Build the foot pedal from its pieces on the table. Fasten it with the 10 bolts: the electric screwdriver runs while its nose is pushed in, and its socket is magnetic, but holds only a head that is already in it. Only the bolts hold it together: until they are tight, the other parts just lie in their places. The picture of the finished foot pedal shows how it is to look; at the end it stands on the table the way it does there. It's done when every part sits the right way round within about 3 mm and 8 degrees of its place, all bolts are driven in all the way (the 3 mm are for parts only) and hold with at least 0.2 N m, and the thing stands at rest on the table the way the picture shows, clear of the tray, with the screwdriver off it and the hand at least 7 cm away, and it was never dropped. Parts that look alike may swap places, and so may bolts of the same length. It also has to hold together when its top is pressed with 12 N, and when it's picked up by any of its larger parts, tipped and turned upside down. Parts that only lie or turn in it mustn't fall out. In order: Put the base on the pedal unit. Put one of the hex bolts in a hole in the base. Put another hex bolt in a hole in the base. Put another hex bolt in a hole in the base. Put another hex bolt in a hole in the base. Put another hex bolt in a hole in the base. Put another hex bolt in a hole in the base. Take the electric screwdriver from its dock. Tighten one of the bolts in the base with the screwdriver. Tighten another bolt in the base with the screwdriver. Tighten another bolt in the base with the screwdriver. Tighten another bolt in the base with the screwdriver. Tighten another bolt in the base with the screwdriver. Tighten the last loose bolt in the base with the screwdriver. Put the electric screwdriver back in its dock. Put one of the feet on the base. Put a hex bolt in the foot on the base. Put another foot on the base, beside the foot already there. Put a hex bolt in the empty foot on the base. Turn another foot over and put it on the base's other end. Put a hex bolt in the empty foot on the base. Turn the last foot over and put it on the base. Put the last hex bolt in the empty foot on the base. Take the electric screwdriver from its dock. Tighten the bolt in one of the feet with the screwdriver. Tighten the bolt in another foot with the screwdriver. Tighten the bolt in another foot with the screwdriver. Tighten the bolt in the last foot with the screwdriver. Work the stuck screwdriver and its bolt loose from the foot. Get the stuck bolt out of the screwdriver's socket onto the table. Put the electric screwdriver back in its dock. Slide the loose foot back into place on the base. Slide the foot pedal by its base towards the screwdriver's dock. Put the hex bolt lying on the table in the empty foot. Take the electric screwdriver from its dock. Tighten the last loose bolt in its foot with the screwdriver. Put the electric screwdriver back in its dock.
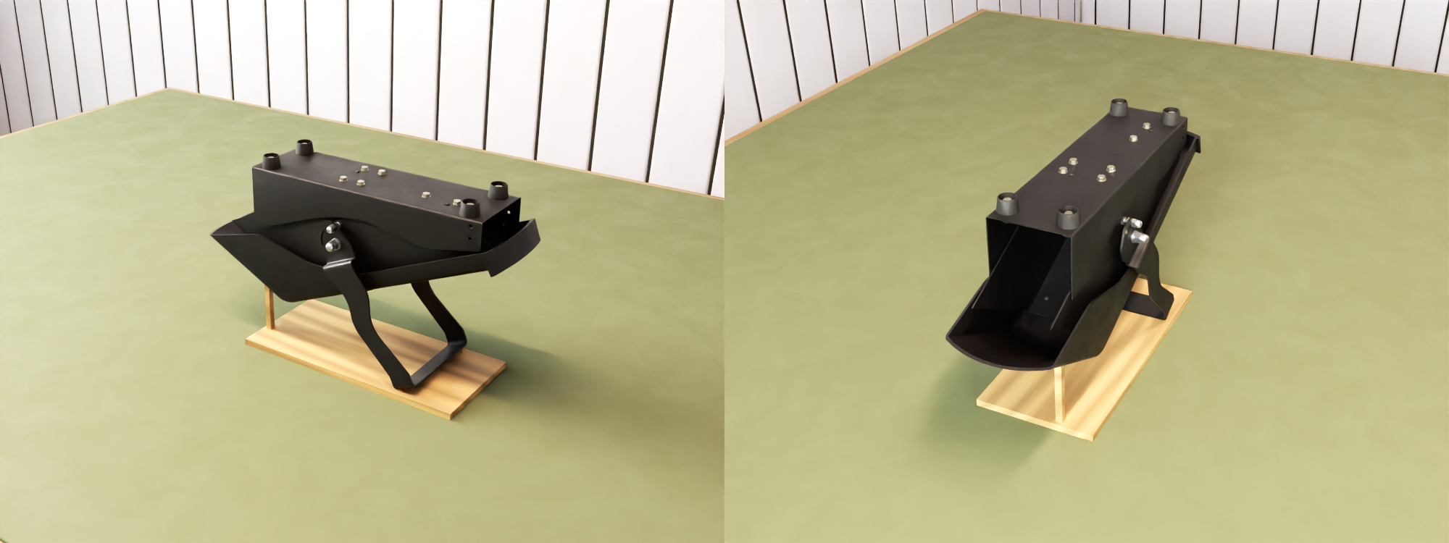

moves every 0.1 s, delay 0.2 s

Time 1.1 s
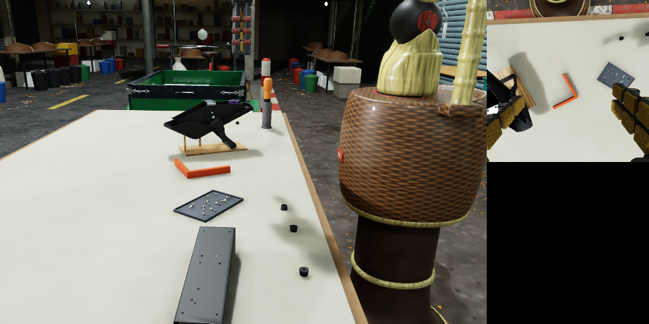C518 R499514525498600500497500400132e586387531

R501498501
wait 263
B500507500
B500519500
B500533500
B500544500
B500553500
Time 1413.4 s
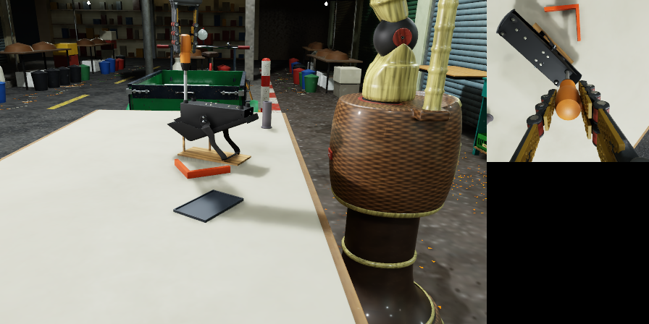C518 R457512572494600505407496463036e559409569

R500497500500500499500
hold
hold
hold
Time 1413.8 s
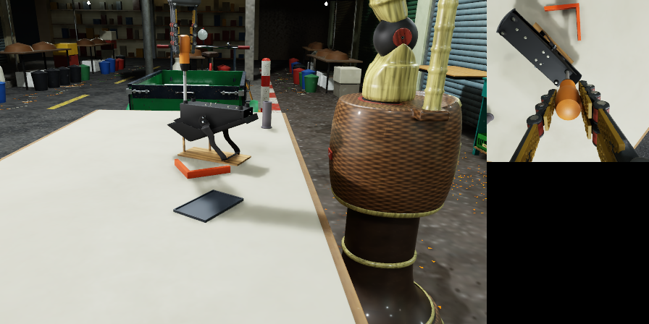C518 R456512571495600505407497463036e558410569

hold
hold
hold
R502497501
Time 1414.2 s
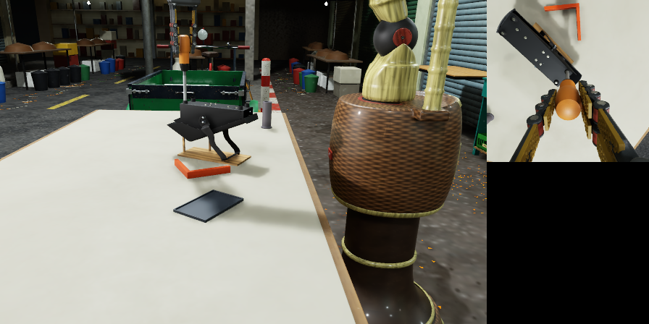C518 R456513571495600505407497463036e558410569

hold
R502497501500500499500
hold
hold
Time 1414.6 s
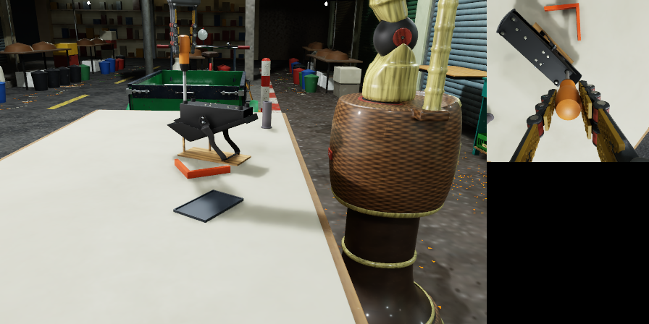C518 R456513571495600505407497463036e558410569

hold
hold
hold
hold
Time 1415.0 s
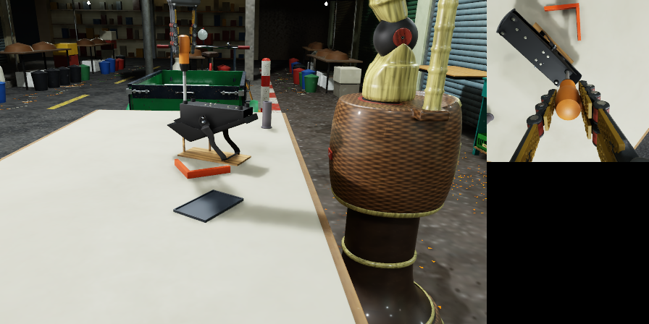C518 R456513572495600505407497463036e557410569

hold
hold
hold
hold
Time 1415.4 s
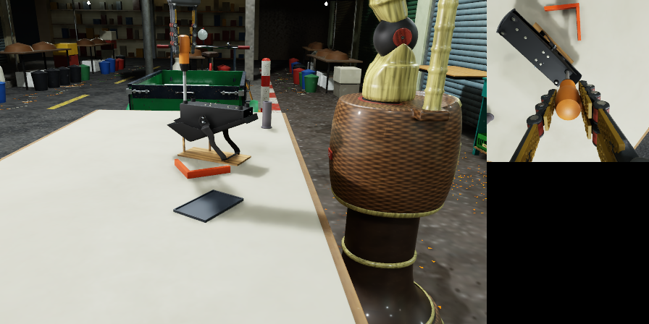C518 R456513571495600505407497463036e558410569

hold
hold
hold
hold
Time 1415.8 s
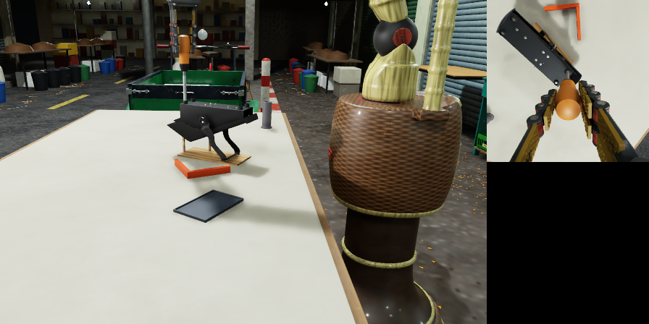C518 R456513571495600505407497463036e558410569

hold
hold
hold
hold
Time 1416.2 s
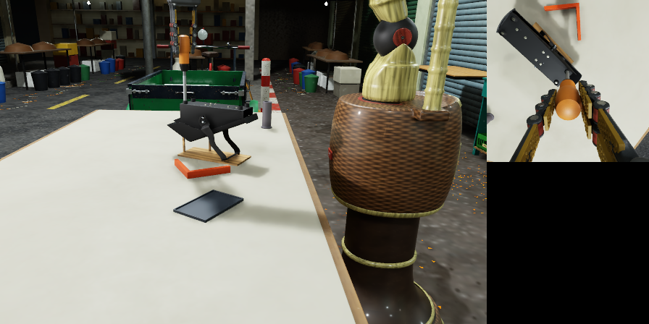C518 R456513571495600505407497463036e558410569

hold
hold
hold
hold
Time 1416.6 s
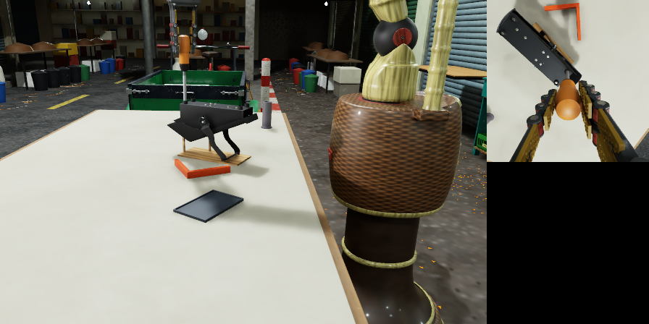C518 R456513571495600505407497463036e558410569

R502498501
hold
R502499501
hold
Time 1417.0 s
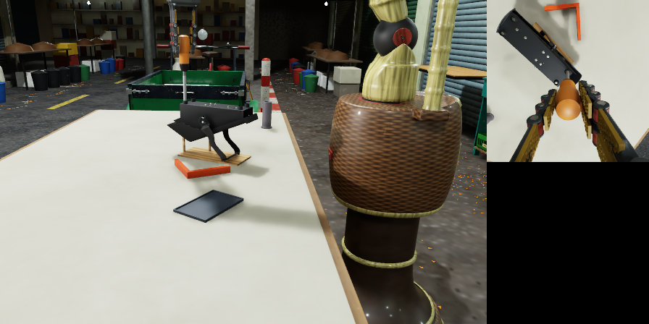C518 R456513572495600505407497463036e557410569

hold
hold
hold
hold
